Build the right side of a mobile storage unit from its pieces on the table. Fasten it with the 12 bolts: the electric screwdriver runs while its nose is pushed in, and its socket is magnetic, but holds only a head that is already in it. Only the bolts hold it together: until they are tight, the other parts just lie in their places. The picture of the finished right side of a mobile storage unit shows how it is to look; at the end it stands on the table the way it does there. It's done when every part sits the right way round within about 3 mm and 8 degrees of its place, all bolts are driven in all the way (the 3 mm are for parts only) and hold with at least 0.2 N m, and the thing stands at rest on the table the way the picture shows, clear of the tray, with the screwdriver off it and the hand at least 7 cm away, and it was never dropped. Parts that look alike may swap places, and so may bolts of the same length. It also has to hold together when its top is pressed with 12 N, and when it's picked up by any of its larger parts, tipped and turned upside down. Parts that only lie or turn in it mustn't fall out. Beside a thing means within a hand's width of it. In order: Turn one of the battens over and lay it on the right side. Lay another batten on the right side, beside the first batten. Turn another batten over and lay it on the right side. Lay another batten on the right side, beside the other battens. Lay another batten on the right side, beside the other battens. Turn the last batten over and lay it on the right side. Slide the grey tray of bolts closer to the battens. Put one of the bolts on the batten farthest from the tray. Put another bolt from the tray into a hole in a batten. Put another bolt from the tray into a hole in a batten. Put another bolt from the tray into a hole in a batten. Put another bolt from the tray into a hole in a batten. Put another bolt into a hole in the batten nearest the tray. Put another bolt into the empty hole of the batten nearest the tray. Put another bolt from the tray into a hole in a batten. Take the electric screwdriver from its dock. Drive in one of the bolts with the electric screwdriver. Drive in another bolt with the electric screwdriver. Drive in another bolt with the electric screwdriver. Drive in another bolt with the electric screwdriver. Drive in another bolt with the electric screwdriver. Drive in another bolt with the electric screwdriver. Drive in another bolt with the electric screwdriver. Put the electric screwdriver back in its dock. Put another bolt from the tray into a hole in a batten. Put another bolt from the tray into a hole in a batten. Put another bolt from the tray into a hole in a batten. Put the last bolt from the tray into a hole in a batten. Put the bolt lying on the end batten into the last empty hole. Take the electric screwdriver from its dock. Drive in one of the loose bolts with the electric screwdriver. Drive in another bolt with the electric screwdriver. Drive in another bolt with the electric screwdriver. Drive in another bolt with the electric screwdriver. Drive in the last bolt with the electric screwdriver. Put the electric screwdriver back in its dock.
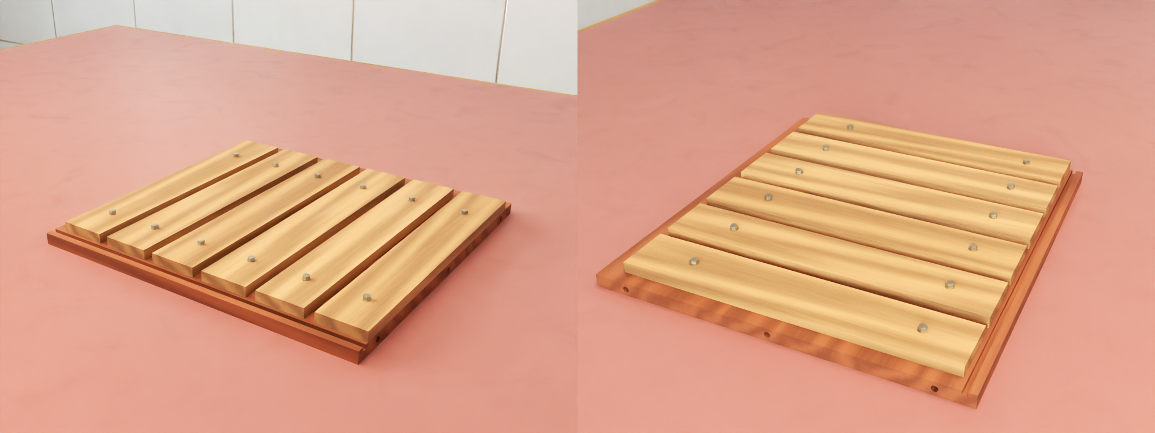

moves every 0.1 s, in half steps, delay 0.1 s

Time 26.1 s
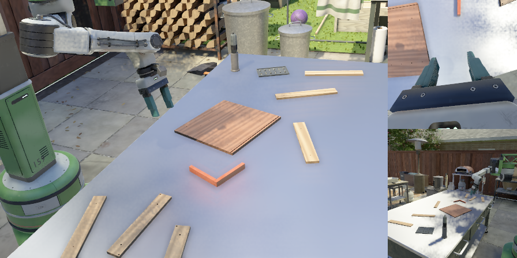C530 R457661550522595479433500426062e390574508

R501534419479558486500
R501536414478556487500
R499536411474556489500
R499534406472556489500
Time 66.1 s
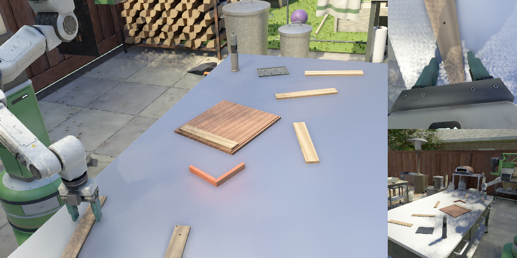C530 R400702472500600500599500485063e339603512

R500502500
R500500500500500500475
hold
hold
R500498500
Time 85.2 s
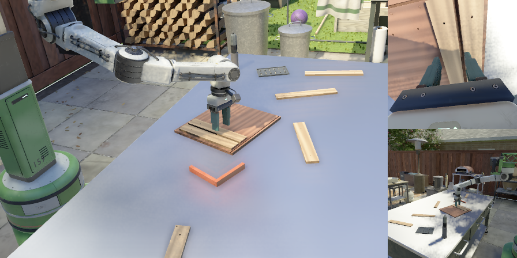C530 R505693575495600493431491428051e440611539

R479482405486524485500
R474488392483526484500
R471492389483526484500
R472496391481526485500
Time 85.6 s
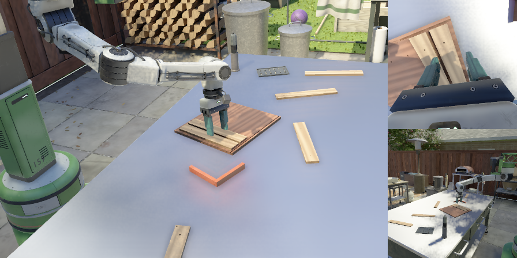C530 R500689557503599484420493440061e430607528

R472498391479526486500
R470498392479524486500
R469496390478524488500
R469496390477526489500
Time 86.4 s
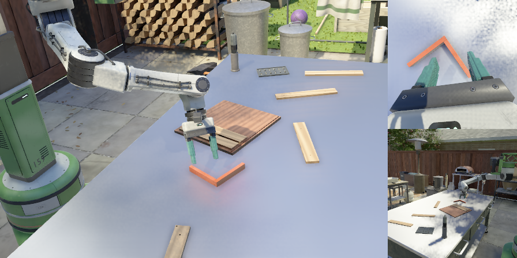C530 R488688511509588453403496475063e412601515

R466494389477526494500
R467494391476526497500
R468496393474524497500
R466498394474524497500
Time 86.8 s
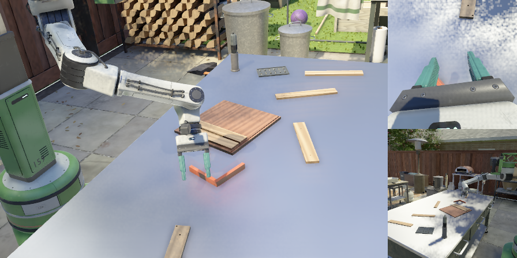C530 R481687488502578437400498494063e408601514

R465500395475524499500
R466502398478524500500
R469508408478522500500
R475516428482516500500
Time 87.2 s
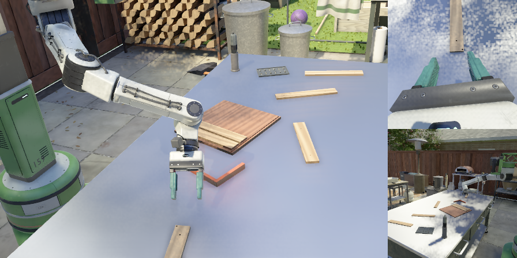C530 R474687466490566425401499512063e410604515

R483524448487510502500
R490526471492506502500
R497524490
R500516500
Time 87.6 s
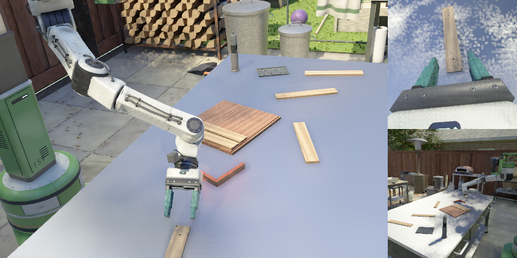C530 R469692454483558420402500521063e414610518

hold
R501500502
hold
hold
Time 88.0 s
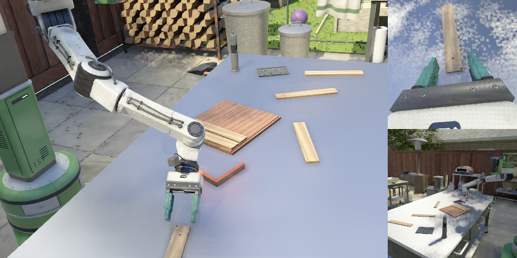C530 R469694454483558420402500521063e415612519

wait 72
R500506500
R500520500
R501530502
R501530502
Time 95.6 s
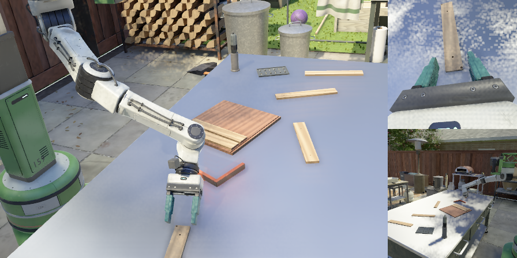C530 R469697454483558420402500521063e415613520

R500520500
hold
hold
R500498500500500500475
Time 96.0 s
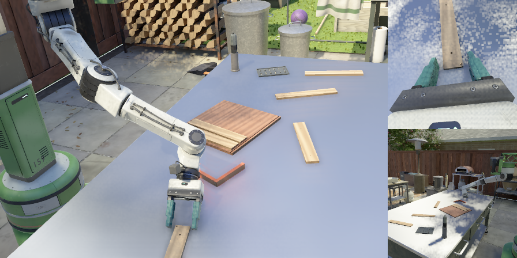C530 R470700454483558420402500521063e417617522

hold
hold
hold
hold
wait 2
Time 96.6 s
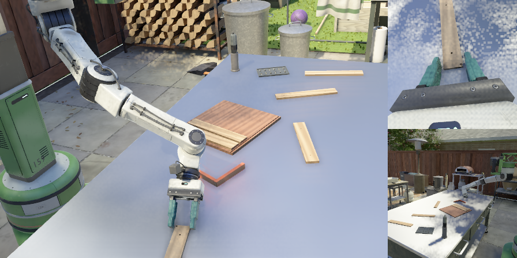C530 R470700454483558420402500521047e417617522

hold
hold
R500500500500500500493
R500500500500500500504
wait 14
R500496500
R500484500502500499500
R500466500505500497500
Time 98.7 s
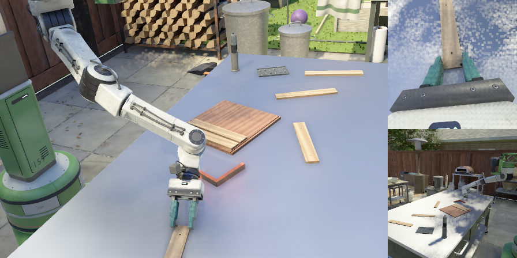C530 R470700454483558420402500521042e417617522

R499440503512500496500
R498418510521500496500
R498406523530502494500
R498406539540502491500
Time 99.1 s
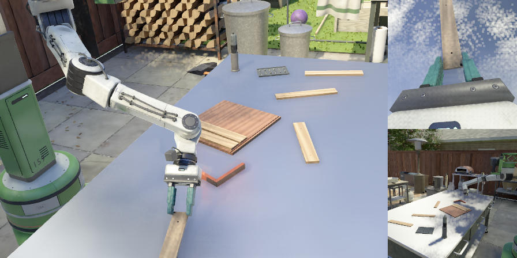C530 R470687455484567427402500521042e411607516

R496408554545502491500
R492410564543502492500
R493416575543502492500
R491422583542502490500
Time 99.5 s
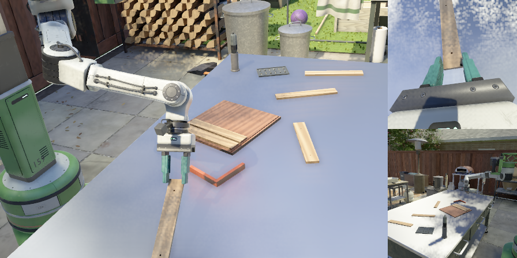C530 R469668467489586451403500523042e398594509

R492428589542502490500
R492434596542502490500
R493440602543502492500
R491444606542502490500
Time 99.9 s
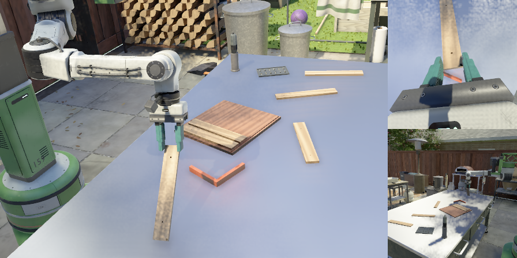C530 R467653486496598479403501524042e389589506

R489450611542502490500
R488456614542502490500
R489462615545504491500
R487466616548504489500
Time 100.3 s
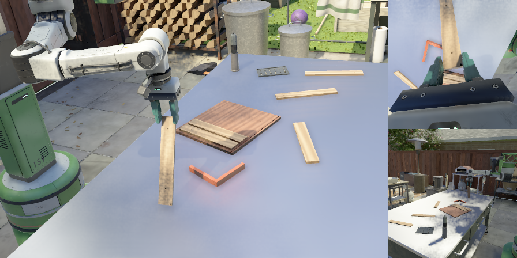C530 R465643509503600508403501526042e382590505

R487474621549502486500
R487482621551502485500
R488492614554502486500
R489500602554502486500
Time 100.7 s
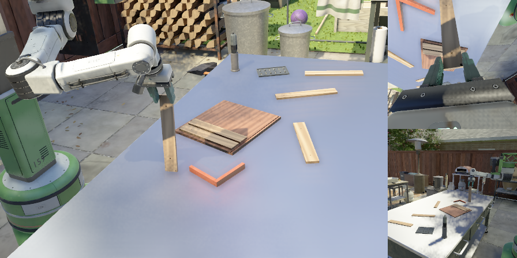C530 R462639533513590541404501528042e375601506

R491502583547502487500
R489502562541502488500
R490500543531502491500
R490500525523502493500
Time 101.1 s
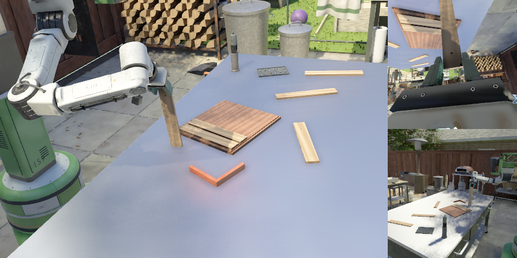C530 R460639548521571567404500529042e369618510

R487500497516500496500e487534513
R484502468508500498500
R480508438
R475512416
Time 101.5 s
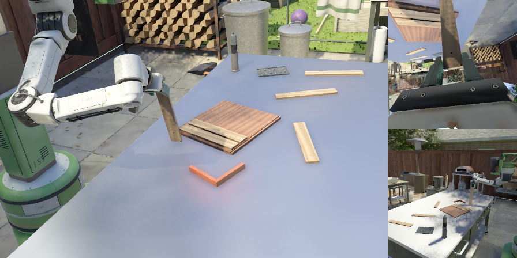C530 R457639546523564573404500530042e365625512

R471520403
R468524402
R467528400498500501500
R467530400494500501500
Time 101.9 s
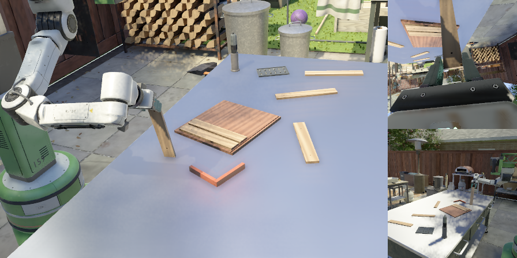C530 R451644526523564574404500530042e362623512

R469534399488500504500
R468540397480500505500
R468550397469500509500
R470562401461500511500
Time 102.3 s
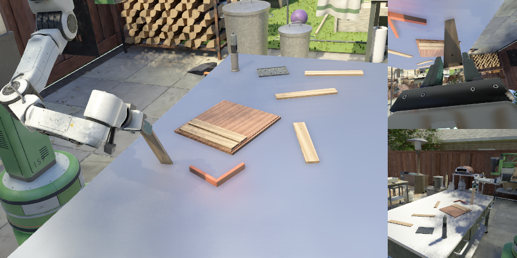C530 R444652504521571567404500530042e362618510

R474576408450500516500
R476586418442500518500
R480596429440500519500
R483602439442500518500e492506502
